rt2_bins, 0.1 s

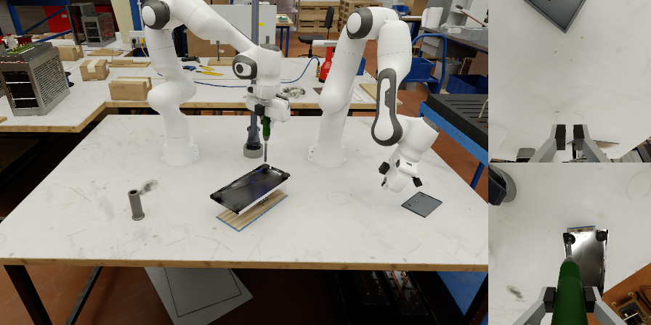R 293 46 300, 0 0 -100, 73 68 0, 31. L 400 504 89, -5 -33 -94, 97 -23 3, 9. Camera 1457 -22 805, -86 -1 -51, -2 100 0

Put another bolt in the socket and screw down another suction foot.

0 128 128 128 128 128 128 190 127 146 124 138 127 129 225
